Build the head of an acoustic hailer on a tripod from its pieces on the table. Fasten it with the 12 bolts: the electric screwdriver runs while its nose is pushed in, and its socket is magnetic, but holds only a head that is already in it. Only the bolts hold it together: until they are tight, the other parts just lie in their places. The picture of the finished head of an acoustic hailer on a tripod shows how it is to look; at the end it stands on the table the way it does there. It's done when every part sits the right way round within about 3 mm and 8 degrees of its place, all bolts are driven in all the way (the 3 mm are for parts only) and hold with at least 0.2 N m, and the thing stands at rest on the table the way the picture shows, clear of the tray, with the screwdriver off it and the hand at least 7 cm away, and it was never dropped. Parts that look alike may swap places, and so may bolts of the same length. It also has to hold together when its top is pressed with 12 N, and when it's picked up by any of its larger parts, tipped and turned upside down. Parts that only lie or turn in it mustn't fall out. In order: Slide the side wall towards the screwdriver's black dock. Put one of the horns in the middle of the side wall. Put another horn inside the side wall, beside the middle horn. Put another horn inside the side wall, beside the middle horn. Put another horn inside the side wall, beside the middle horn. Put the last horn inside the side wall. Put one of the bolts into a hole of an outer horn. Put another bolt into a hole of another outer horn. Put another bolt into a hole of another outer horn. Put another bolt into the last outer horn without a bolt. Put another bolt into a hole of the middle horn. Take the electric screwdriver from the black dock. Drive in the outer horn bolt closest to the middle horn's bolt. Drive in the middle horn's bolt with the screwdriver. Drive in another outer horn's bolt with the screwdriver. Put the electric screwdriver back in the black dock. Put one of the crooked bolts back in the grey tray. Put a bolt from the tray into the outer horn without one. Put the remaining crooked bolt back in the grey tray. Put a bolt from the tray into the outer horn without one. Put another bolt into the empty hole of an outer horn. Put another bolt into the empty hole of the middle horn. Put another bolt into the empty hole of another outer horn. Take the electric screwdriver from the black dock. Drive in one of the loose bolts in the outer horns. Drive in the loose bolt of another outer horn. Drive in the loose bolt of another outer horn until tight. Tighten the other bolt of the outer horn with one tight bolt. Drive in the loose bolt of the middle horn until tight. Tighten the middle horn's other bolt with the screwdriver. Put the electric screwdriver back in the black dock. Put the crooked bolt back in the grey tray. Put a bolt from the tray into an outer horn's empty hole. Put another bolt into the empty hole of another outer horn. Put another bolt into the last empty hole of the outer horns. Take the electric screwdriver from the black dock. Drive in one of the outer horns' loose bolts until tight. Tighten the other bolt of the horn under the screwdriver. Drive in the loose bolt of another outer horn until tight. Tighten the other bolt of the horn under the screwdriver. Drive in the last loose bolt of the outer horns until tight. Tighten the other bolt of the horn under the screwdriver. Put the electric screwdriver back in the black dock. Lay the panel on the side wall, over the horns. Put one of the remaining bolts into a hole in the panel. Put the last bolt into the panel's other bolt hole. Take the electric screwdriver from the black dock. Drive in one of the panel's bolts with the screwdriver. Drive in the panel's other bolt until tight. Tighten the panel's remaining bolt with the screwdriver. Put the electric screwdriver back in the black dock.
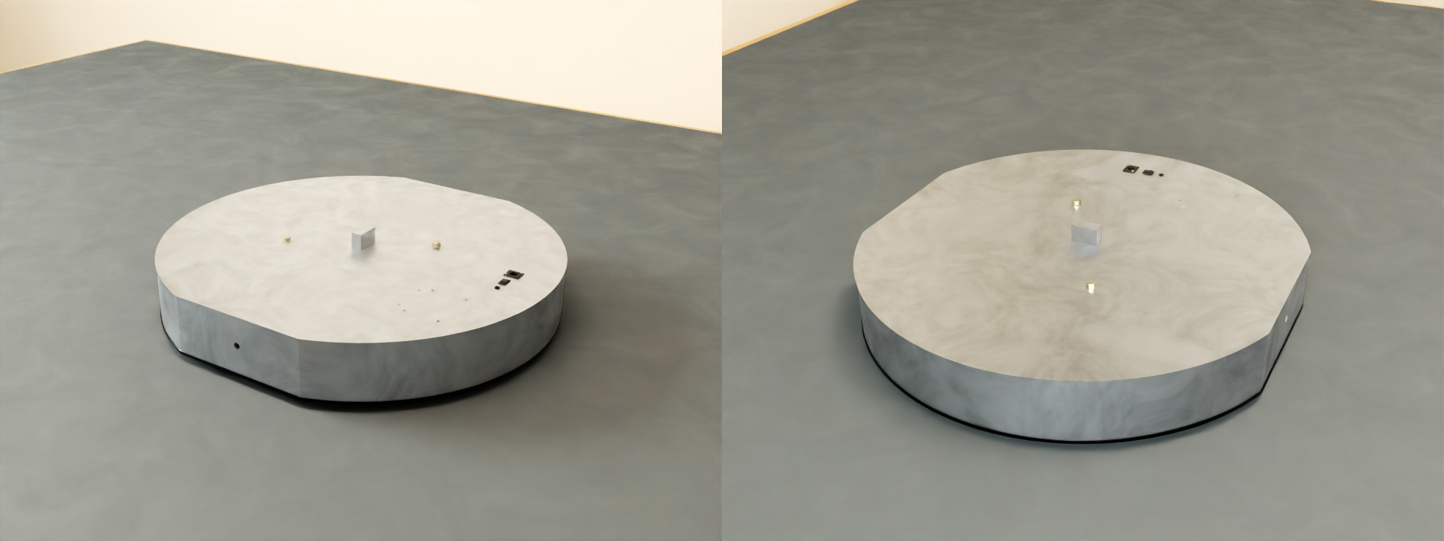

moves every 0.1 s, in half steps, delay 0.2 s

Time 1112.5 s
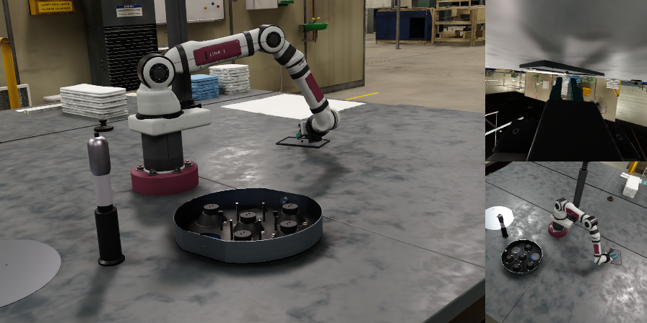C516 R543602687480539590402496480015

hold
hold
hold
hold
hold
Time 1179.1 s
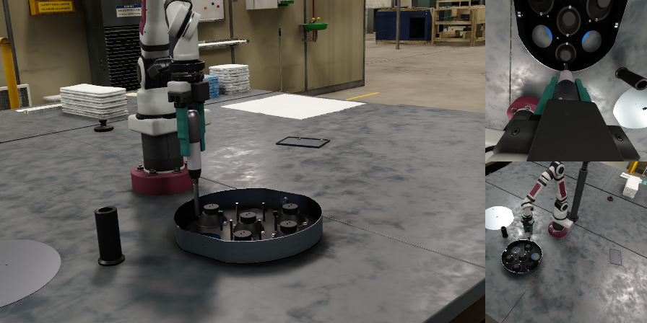C516 R470570526499600498438498422035

hold
hold
hold
hold
hold
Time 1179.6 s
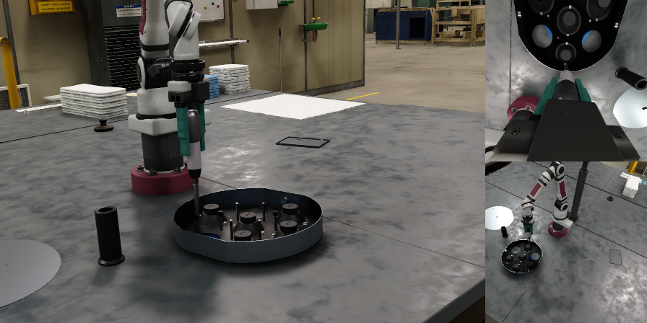C516 R470570526499600498438498422035

hold
hold
hold
hold
hold
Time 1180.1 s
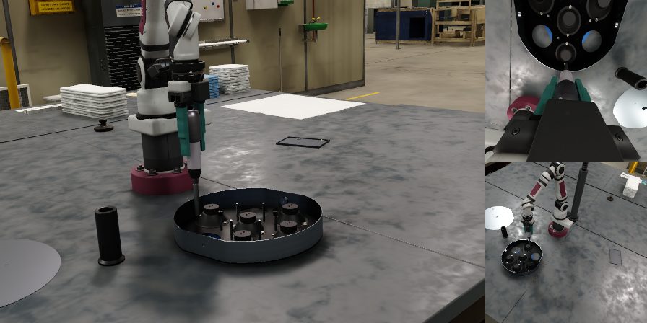C516 R470570526499600498438498422035

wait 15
R502486500
R504470498
R508466498
R512474497
R510486497
hold
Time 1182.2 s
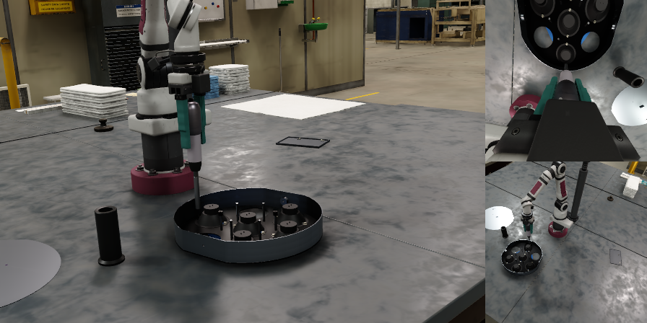C516 R471565525499600498438498422035

hold
hold
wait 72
R498506502
R492526506
R489536511
